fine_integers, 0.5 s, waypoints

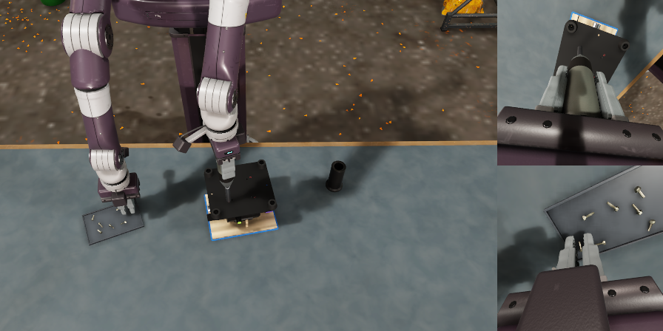R 488 -202 29, 0 0 -100, 14 -99 0, 12. L 528 71 265, -1 2 -100, -95 -30 1, 36. Base. Camera 1145 117 1101, -59 1 -81, 2 100 -1
48769,-20236,2907,-31323,-2155,-36,1197,52752,7138,26468,-25265,18539,334,3587,0,0,0

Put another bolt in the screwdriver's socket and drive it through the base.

48831,-20233,2876,-31322,-2155,-26,1197,52690,7173,26067,-25280,18554,298,2587,-4,7,0
